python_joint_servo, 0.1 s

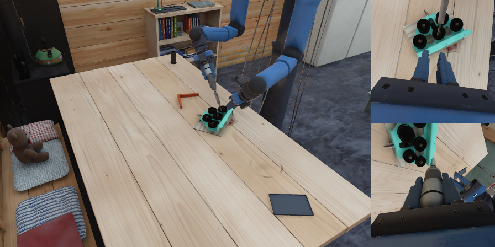R joints -13 -4 107 38 -94 -28, 395 -2 244, -2 62 -78, -72 53 44, 36. L joints 21 -2 94 37 -104 75, 401 199 181, 1 -62 -79, -100 0 -1, 20. Torso joints 843. Base. Camera 1121 1054 891, -39 -70 -60, -88 48 1
right.servo_j([-0.233, -0.071, 1.874, 0.656, -1.636, -0.481])
right.gripper.move(0.036)
left.servo_j([0.360, -0.038, 1.643, 0.640, -1.816, 1.301])
left.gripper.move(0.020)
torso.move(0.843)
base.move(0.000, 0.000, 0.000)

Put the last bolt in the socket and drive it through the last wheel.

right.servo_j([-0.335, -0.043, 1.913, 0.497, -1.713, -0.455])
right.gripper.move(0.000)
left.servo_j([0.361, -0.039, 1.645, 0.640, -1.817, 1.301])
